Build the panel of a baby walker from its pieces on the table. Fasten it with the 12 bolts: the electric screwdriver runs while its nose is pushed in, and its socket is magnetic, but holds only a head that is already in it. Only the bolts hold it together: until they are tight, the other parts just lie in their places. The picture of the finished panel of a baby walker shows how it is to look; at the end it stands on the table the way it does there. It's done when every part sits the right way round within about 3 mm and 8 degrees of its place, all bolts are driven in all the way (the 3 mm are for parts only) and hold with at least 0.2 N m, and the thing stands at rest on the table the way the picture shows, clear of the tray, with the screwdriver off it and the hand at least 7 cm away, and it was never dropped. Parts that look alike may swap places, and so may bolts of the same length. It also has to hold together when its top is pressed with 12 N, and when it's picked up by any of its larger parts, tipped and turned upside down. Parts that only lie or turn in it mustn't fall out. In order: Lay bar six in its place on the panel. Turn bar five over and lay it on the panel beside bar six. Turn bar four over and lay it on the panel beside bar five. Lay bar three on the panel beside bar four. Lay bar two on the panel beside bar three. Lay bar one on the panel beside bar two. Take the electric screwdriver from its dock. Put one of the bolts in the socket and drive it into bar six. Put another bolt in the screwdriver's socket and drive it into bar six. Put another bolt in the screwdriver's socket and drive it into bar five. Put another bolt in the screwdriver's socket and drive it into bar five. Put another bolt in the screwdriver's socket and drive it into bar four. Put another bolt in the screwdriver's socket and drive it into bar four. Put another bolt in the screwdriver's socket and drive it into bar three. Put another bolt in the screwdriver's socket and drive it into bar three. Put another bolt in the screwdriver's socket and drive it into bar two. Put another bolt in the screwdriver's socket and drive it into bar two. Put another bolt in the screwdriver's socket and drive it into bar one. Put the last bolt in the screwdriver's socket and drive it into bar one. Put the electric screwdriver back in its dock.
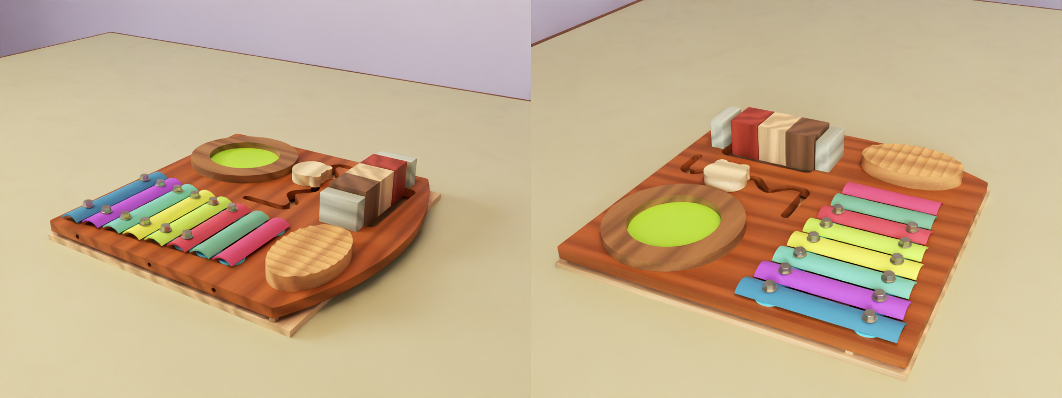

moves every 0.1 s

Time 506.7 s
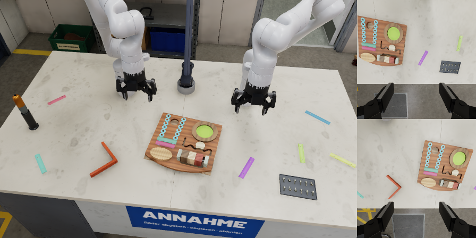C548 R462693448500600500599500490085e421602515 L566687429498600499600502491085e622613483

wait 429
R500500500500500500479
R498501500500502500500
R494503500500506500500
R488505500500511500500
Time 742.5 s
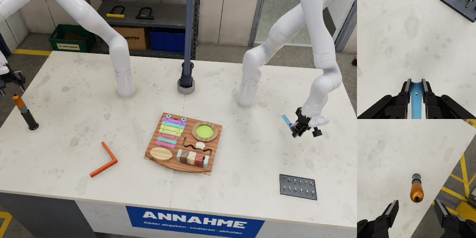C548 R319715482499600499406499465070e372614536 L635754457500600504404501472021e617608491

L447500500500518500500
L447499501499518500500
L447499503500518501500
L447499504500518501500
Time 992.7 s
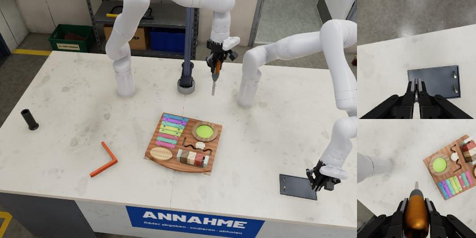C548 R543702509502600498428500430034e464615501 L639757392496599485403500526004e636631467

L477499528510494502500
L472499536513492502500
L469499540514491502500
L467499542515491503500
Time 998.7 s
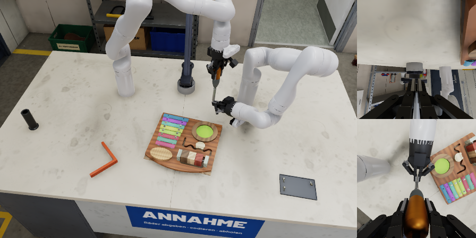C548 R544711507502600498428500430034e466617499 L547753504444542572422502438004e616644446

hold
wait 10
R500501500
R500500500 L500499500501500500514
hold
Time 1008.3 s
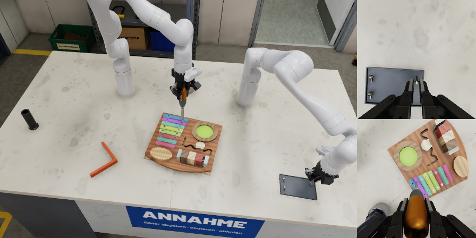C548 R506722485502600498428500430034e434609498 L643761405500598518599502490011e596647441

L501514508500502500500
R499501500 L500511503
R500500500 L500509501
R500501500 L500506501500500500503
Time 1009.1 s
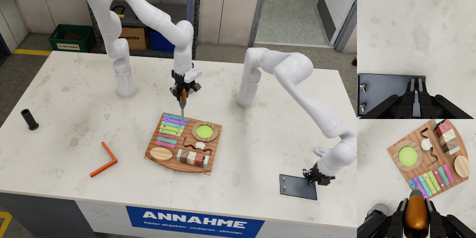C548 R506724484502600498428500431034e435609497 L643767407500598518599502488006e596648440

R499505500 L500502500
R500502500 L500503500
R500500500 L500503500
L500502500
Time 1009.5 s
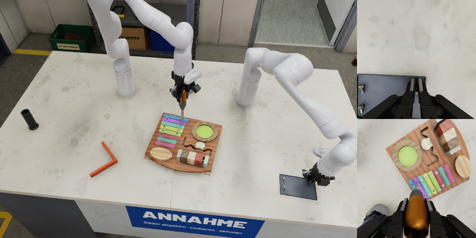C548 R505725484502600498428500430034e435610497 L643768407500598518599502488006e596649439

hold
L500501500500500500494
hold
hold
hold
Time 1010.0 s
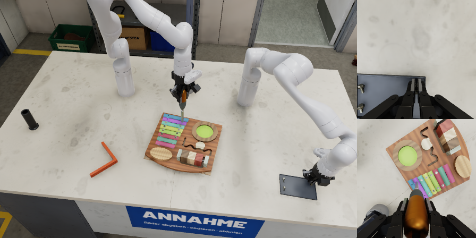C548 R505725484502600498428500430034e435610497 L643768407500598518599502488004e596649439

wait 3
L500496500
L500489501
L501479500
L500474500
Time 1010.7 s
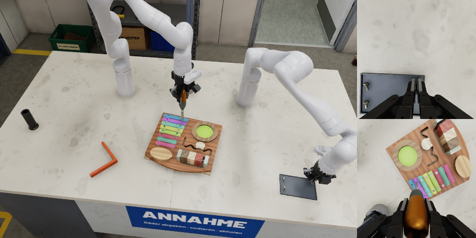C548 R505725484502600498428500430034e435610497 L643765407500598518599502488004e596646441

L500477499
L500483500
L501492500
hold
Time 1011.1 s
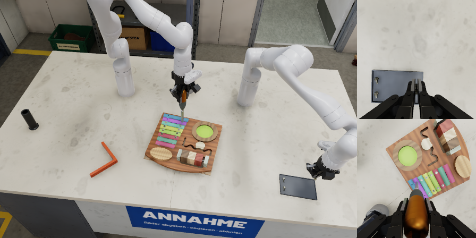C548 R505725484502600498428500430034e435610497 L643756407501598518599502488004e595643443

hold
hold
L500500500
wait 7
R500501500
R500504500
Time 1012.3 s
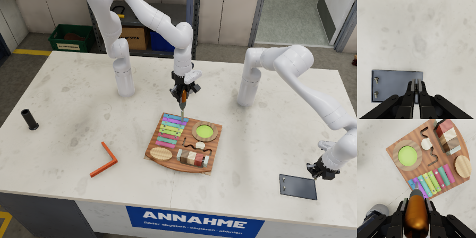C548 R505725484502600498428500430034e435610497 L643757407500598518599502488004e595643443

R500505500
R500505500
hold
hold
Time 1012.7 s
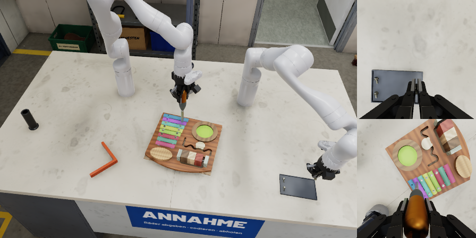C548 R506726484502600499428500430034e435610496 L643757407500598518599502488004e595643443

hold
R499504500
hold
hold
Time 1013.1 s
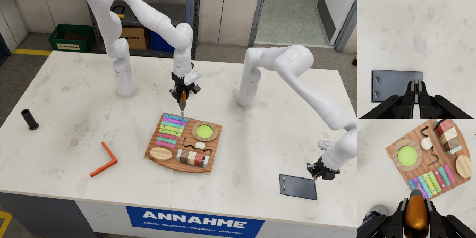C548 R505726484502600498428500430034e435610496 L643757407500598518599502488004e595643443

R500504500
hold
hold
hold
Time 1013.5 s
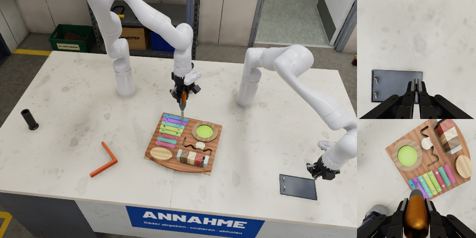C548 R505726484502600498428500430034e435610496 L643757407500598518599502488004e595643443

R500504500
hold
L498500501500501500500
R500504500 L495500505499503502500
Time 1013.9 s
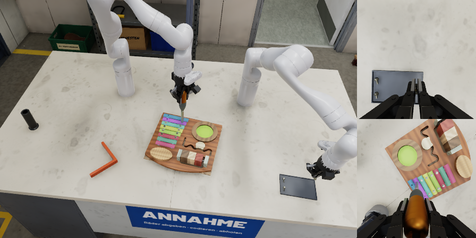C548 R506727484502600498428500430034e436610496 L643757407500598518599502487004e595643443

L489499510498506505500
L483498517498509508500
R500504500 L478498521497512510500
L476499524497514511500
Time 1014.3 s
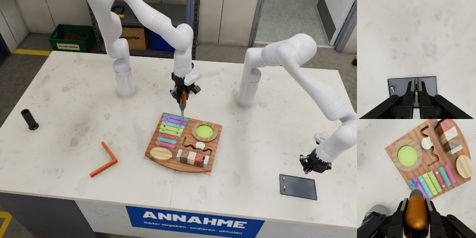C548 R506727484502600498428500430034e436610496 L636756415491598515595513472004e597636448

R500504500 L476499524497514512500
L476498524497514512500
R500504500 L475498524497514512500
L475498524497514512500
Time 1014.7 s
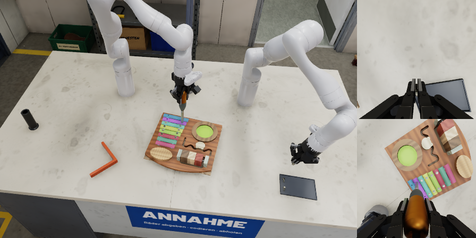C548 R506727484502600498428500430034e436610496 L627756423479597514585525454004e601628456

L475499524497514512500
L476498524497514512500
R500504500 L475498525497514512500
L475499525497514512500e517494511
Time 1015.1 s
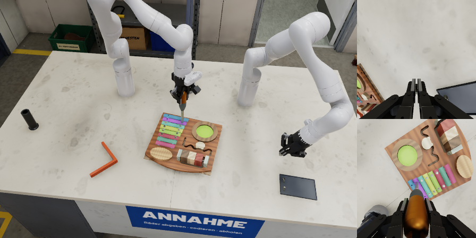C548 R506727484502600498428500430034e436610496 L615755435464592516566537435004e607624461

L476499524497514512500
L476499524497514512500
L475500524497514512500
R499504500 L475499524497514512500
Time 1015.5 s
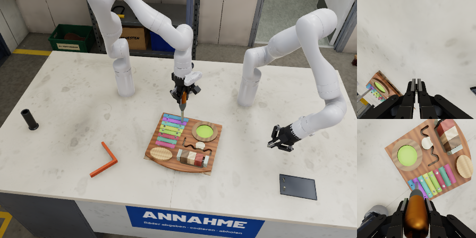C548 R506727484502600498428500430034e436610496 L606755444454587519547542422004e613622465

L476499524497514512500
L476499524497514512500
L476499525497514512500
L476499525497514512500
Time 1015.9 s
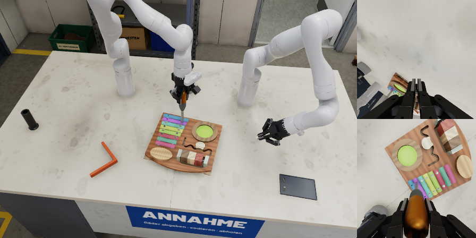C548 R505727484502600498428500430034e436610496 L594755455443578527518544412004e617623466

L477499525497514512500
L476498525498514512500
R500501500 L476498525497514512500
R500496500 L476498525497514512500
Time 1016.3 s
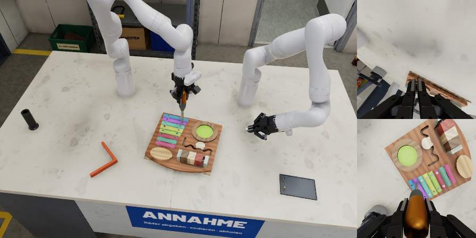C548 R505727484502600498428500430034e436610496 L584755466437569537492541409004e621626464

R499488500 L477498525497514512500
R499478500 L476498524497514511500
R503466501 L476498525497514511500
R507462503 L476498525497515512500
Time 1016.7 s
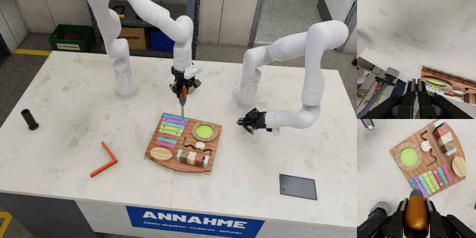C548 R506717485502600498428500430034e433608500 L574754476435560547466533412004e623629461

R515464508 L476498525497514512500
R527471516e516501500 L476499525497514512500
R536481522 L477499525497514512500
R540488525 L477498525497514512500
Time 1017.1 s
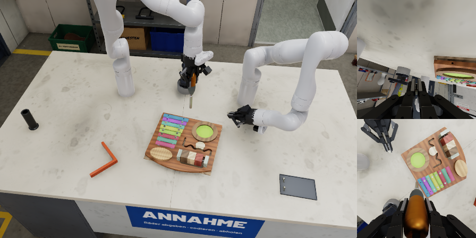C548 R515707491502600498428500430034e439608501 L565754485436552557446523419004e623635456

R541491526 L477498525497514511500e498514487
R542492527 L477499525497514511500
R541493526 L477499526497513511500
R538494524 L476499527497512510500
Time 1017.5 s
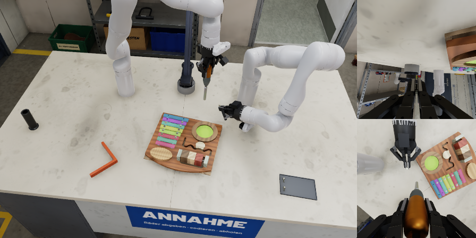C548 R535703503501600498428500431034e454611501 L554753497442543569426507433004e621641449

R532495521 L478498525497509508500
R523496515 L483498519
R513497508 L490500511499501501500
R506498502 L496500505500500500500
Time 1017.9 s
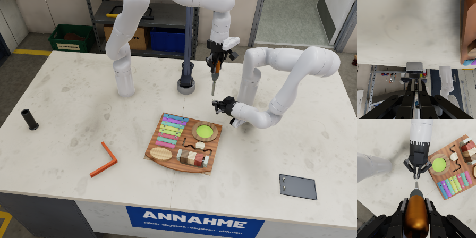C548 R543702508502600498428500431034e464614502 L547753504444542572422502438004e617644446

R502499501 L499500501
hold
hold
hold
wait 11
